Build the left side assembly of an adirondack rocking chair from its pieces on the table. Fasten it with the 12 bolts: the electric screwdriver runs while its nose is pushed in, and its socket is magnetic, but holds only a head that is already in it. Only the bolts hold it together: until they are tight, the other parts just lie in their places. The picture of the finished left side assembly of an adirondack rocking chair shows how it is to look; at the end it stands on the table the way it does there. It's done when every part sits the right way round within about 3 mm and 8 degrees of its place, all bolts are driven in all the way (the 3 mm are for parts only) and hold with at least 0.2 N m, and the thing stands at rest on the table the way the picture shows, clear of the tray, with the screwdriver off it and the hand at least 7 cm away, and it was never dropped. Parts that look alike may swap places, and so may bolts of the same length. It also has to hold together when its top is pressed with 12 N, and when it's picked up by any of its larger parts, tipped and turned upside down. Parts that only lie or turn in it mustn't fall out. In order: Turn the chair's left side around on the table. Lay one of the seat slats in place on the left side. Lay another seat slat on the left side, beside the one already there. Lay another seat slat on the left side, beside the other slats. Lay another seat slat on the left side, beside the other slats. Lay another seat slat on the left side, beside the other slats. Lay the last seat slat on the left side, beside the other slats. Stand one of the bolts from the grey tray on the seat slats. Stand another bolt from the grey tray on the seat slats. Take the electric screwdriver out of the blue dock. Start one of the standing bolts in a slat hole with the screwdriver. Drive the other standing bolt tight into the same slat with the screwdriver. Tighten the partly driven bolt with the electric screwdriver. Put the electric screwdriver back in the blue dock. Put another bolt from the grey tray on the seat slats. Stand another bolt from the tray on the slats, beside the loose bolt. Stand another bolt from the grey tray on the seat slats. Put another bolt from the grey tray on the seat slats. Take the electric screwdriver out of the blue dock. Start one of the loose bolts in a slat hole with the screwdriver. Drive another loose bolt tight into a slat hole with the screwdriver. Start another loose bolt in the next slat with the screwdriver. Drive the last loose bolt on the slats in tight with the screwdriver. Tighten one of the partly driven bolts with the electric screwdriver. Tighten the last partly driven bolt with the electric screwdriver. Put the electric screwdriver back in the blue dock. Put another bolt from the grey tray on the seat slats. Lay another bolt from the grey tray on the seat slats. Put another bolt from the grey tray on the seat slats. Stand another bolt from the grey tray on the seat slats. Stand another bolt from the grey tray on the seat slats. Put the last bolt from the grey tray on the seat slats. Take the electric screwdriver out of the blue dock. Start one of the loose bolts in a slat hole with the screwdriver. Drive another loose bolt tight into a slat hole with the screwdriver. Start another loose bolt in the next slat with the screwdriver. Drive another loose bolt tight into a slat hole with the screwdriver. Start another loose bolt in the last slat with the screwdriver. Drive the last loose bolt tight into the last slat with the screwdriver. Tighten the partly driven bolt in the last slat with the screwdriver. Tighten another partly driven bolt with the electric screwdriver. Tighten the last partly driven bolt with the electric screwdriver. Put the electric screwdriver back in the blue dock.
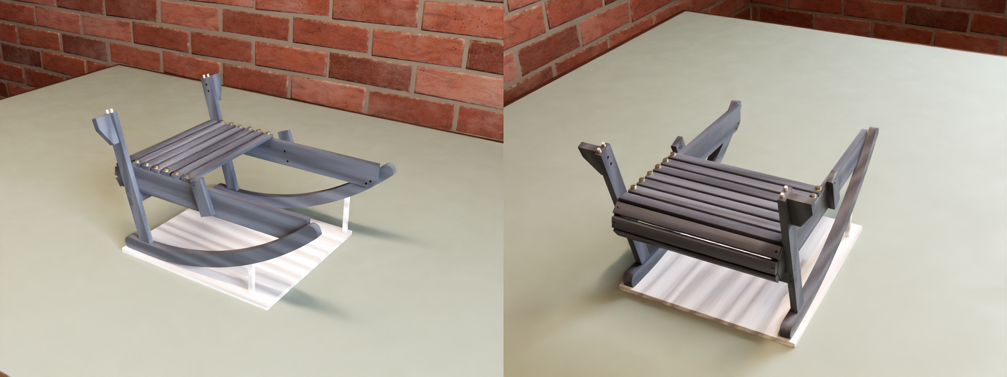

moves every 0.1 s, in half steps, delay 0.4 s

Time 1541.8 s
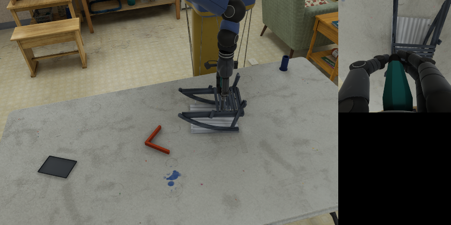C542 R544700505499600501502499600018t500477676i515515677m485519677e476582582

hold
R501498501
hold
hold
